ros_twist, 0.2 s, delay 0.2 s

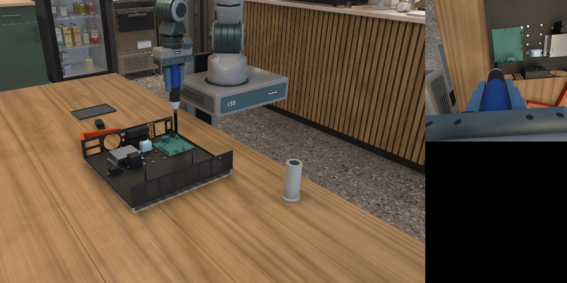R 173 -295 950, 0 -1 -100, 3 -100 1, 32. Base. Camera 1146 -868 1304, -72 54 -43, 59 81 0

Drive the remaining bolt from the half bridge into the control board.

twist: {linear: {x: 0.001, y: 0.000, z: -0.002}, angular: {x: 0.00, y: 0.00, z: 0.00}}
gripper: {position: 0.000}
cmd_vel: {linear: {x: 0.000, y: 0.000}, angular: {z: 0.00}}
